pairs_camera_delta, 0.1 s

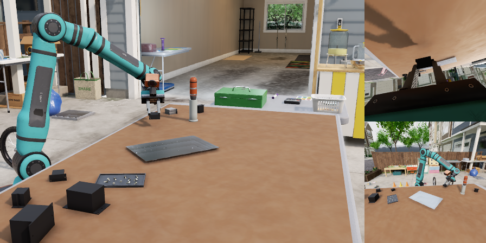R -133 -43 1822, 11 80 -59, 99 -4 13, 34. Camera 475, 0 -97 -25

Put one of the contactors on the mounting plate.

position x=-1 y=-3 z=-33 rotation rx=+8.1 ry=+6.3 rz=+1.9 grip=-10
